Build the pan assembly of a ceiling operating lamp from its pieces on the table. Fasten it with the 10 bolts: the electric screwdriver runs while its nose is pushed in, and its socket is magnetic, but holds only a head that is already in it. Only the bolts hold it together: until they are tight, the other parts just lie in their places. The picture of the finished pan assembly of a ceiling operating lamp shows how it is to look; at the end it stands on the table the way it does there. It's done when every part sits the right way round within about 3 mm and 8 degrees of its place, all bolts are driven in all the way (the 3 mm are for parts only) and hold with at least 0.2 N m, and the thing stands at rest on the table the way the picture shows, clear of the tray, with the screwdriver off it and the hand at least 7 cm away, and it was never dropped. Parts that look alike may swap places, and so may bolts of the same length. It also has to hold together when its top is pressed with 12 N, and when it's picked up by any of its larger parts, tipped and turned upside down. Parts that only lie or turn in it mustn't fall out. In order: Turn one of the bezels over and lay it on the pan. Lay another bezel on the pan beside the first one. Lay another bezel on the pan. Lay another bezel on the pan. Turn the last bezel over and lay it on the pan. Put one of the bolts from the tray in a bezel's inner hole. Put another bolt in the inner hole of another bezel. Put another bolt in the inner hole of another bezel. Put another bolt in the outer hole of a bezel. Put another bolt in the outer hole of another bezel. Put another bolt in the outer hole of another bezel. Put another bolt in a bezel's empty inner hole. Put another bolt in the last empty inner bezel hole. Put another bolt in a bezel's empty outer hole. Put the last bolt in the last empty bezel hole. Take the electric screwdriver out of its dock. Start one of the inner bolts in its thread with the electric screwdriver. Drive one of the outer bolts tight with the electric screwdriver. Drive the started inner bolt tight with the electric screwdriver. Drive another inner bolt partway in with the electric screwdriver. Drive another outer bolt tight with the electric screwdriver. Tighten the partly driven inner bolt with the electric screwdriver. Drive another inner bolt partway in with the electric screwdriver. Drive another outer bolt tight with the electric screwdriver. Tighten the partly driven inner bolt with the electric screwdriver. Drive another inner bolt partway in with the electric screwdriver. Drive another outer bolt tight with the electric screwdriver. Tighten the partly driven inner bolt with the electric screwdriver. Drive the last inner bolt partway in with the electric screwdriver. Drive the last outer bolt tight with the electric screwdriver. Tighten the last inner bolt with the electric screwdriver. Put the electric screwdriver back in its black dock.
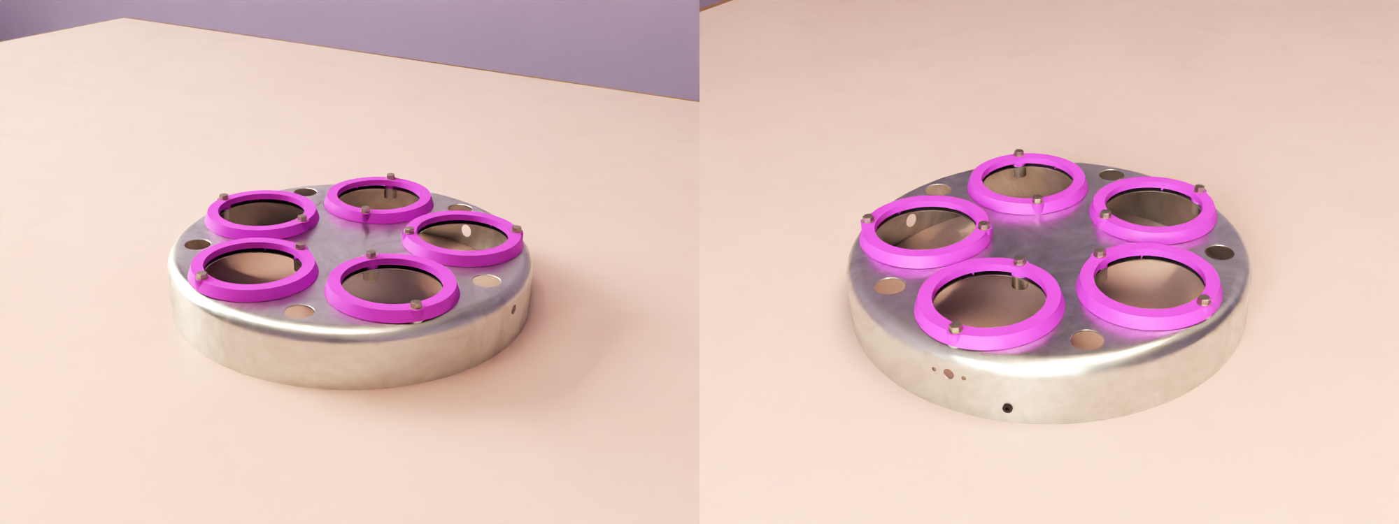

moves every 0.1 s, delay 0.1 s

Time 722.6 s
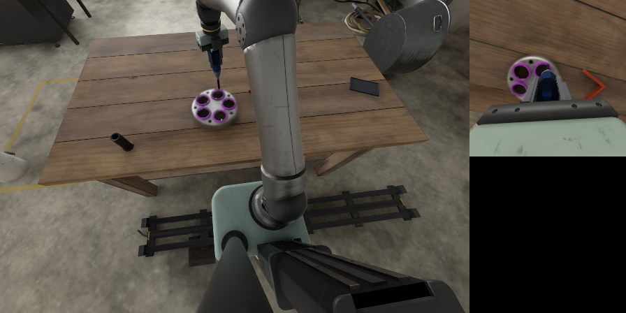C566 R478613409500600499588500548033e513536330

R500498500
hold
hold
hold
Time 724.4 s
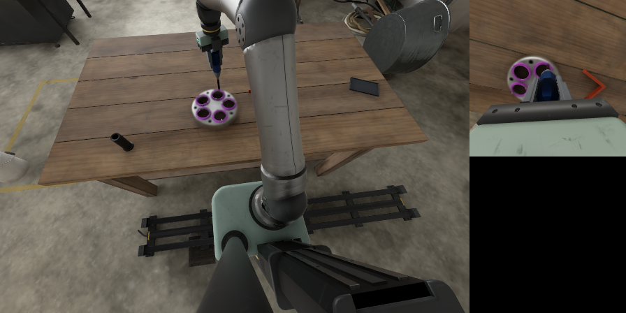C566 R478613410500600499588501548033e513536330

R499502500
hold
hold
R500502500
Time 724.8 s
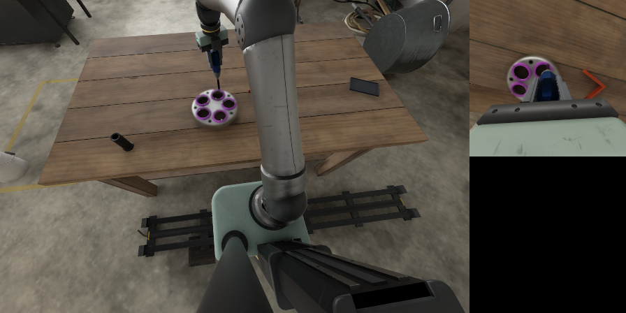C566 R478613410500600499588500548033e513536330

R500503500
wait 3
R500503500
hold
hold
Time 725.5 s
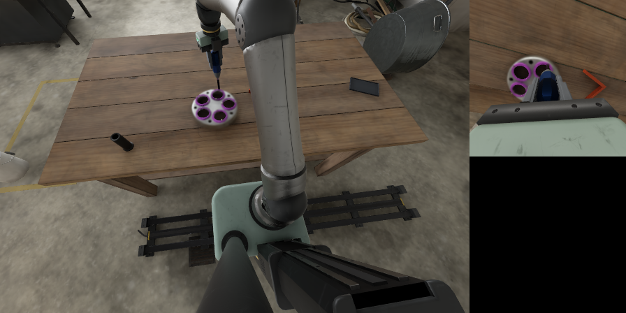C566 R478614410500600499588500548033e513536330

R500502500
hold
hold
hold
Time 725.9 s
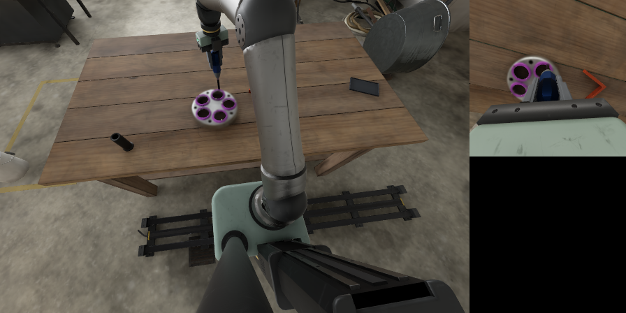C566 R478613410500600499588500548033e513536330

hold
R500501500
R500500500
R500499500
R499499500
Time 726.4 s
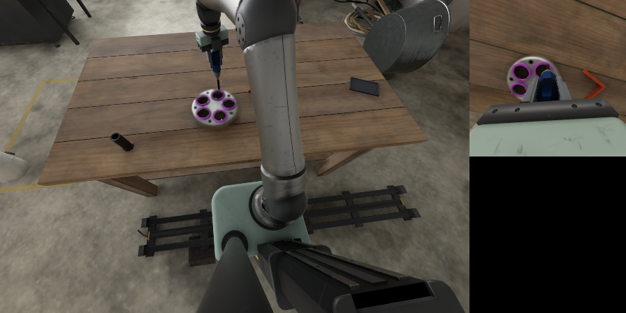C566 R478613410500600499588500548033e513536330

hold
hold
hold
hold
